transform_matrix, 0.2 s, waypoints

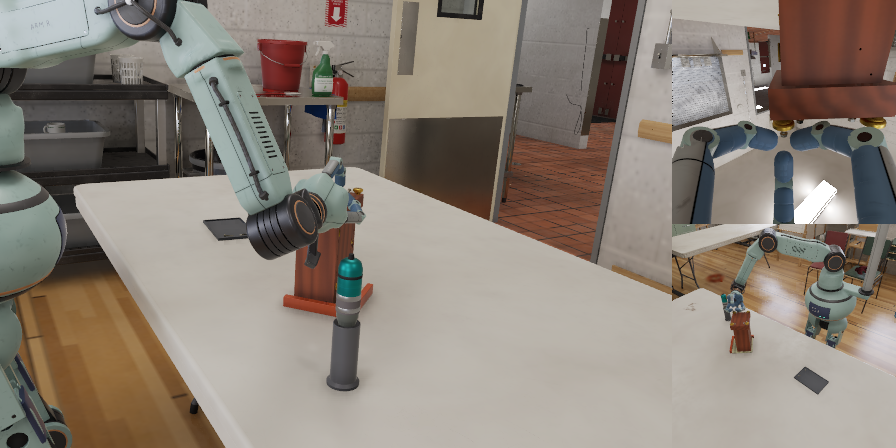R 513 -305 224, 76 65 -2, -55 65 53, 14, tips 0 -15 132, 13 8 132, -13 7 133. Base. Camera -50 -1214 494, 50 81 -29, 86 -51 6
matrix: -0.356 -0.546 0.758 0.513 0.388 0.651 0.652 -0.305 -0.850 0.527 -0.020 0.224; gripper: 0.014; thumb: 0.000 -0.015 0.132; index: 0.013 0.008 0.132; middle: -0.013 0.007 0.133
base: 0.000 0.000 0.000

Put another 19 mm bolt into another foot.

matrix: -0.356 -0.547 0.758 0.508 0.388 0.651 0.652 -0.310 -0.850 0.526 -0.020 0.232; thumb: 0.000 -0.015 0.133; middle: -0.013 0.007 0.132
